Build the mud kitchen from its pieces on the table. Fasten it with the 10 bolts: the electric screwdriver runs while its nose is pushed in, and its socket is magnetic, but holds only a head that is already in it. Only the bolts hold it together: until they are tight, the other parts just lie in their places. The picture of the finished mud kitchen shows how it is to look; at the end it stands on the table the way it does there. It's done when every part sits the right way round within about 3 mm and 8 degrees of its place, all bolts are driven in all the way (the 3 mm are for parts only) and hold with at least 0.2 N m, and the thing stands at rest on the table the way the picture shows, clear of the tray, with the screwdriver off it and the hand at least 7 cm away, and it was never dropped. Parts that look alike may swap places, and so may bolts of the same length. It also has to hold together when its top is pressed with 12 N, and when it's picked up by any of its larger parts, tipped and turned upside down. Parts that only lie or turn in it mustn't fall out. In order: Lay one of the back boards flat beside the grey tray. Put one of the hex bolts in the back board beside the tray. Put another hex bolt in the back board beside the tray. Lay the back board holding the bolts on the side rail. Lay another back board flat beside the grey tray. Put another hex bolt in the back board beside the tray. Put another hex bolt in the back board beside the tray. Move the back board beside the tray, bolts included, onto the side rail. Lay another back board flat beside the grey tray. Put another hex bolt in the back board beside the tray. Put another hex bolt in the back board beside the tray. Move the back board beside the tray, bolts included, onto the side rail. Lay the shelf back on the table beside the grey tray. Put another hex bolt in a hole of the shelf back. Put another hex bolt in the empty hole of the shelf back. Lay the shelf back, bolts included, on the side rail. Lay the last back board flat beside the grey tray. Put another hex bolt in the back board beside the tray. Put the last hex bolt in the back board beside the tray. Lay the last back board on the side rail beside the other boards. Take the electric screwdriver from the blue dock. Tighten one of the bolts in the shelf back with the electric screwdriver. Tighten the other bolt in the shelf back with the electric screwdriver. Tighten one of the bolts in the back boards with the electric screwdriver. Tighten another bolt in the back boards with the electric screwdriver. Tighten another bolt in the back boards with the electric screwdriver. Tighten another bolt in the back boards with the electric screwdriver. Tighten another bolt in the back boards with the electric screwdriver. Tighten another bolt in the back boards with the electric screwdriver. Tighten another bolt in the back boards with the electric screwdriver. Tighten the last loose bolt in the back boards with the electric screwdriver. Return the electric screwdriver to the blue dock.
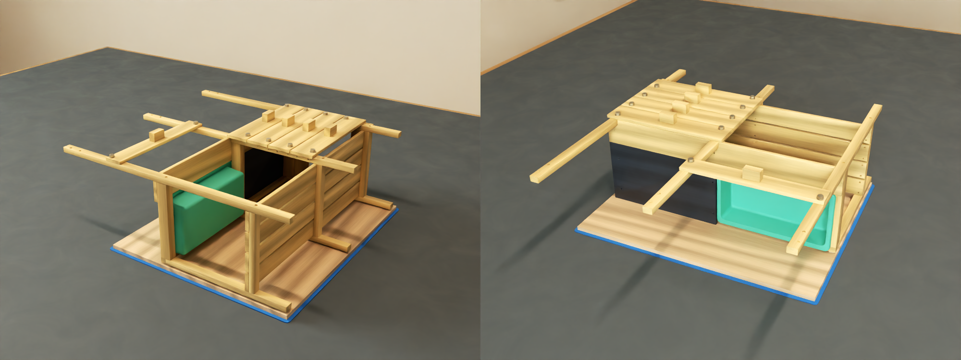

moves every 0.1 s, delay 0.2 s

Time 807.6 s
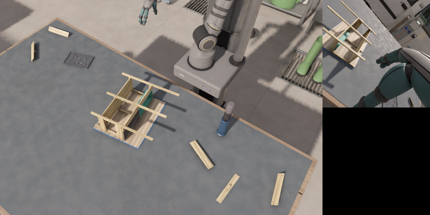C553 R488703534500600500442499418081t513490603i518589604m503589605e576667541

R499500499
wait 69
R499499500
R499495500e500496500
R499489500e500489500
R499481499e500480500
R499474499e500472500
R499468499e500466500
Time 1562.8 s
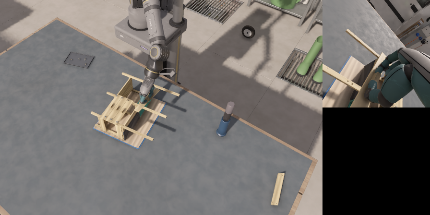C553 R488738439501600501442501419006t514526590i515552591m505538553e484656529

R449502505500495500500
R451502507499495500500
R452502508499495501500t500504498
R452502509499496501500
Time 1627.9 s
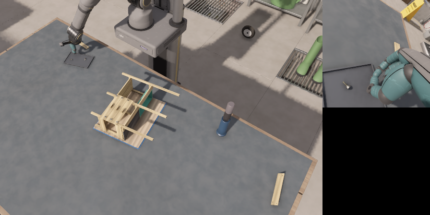C553 R378777552495598482456514589000t515534590i516545591m505537555e437663536

R491499510497479499500
R492500511498479499500
R492500511498479500500
R492500510499479500500
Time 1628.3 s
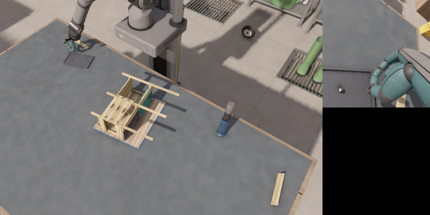C553 R375777555501598479437517576000t515534590i516545591m505537555e435661541

R492500510499478499500
R492500510499478499500
R492499511499479499500
R492499510499479500500
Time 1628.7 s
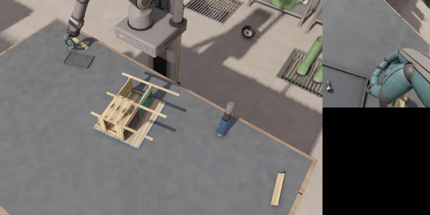C553 R372777559508597478417519553000t515534590i516545591m505537555e431660547

R491499510499479500500e490500526
R491499510499478501500
R491499510500479501500
R491498510500479501500
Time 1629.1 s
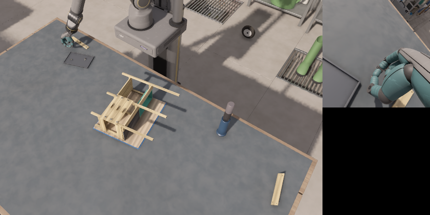C553 R369777563515597480406520528000t515534590i516545591m505537555e426660557

R492499510500479501500
R493499511500479501500e493504519
R494500510500479501500
R494500511500479502500
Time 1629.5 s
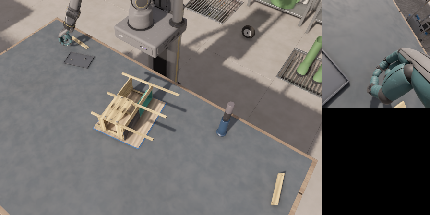C553 R366776567518597485402519502000t515534590i516545591m505537555e423661564

R494501511500479503500
R494502511500479503500
R494503512500479503500
R494503512499479503500
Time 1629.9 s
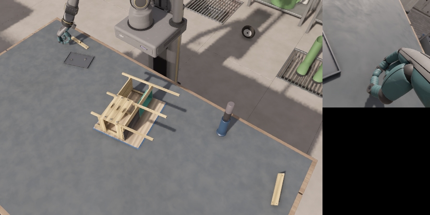C553 R364777571519598490404516475000t515534590i516545591m505537555e421663569

R494502512499479503500
R494501512499479504500
R494501512499480504500
R495501513498480504500
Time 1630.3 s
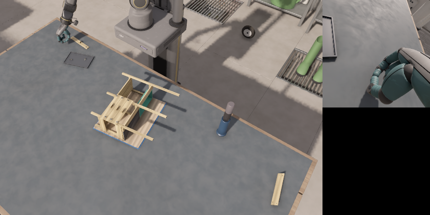C553 R361778576517598494414512451000t515534590i516545591m505537555e417667573

R495502512498479503500
R495502513498479504500
R495503513497479504500
R495503513497480504500
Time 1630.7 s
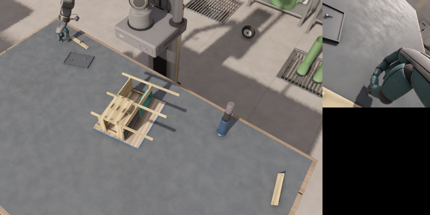C553 R359778580514599497429507429000t515534590i516545591m505537555e415672577

R495504513497481503500
R496504511498484503500
R497506507499488502500
R498508504
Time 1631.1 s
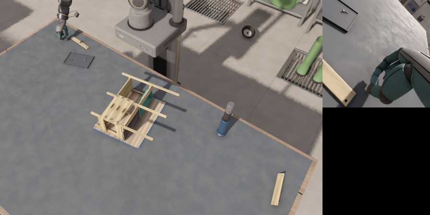C553 R356779585510599496450502413000t515534590i516545591m505537555e412679582

R499508501500497501500
R500507499
hold
hold
